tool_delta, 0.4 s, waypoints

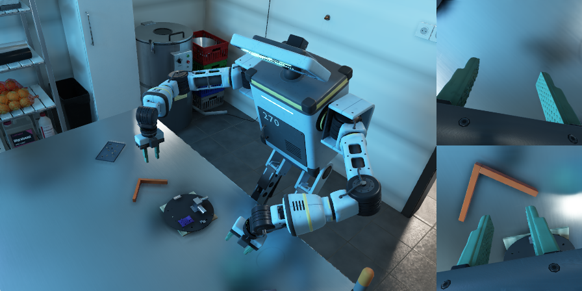R -239 961 1179, 3 100 -5, 81 1 59, 40. L 120 1018 784, -29 92 25, 83 37 -41, 69. Base. Camera 1113, 3 60 80, 100 -5 0

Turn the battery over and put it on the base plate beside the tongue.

R500500501500500500500 L447575469477501552500 B500500500
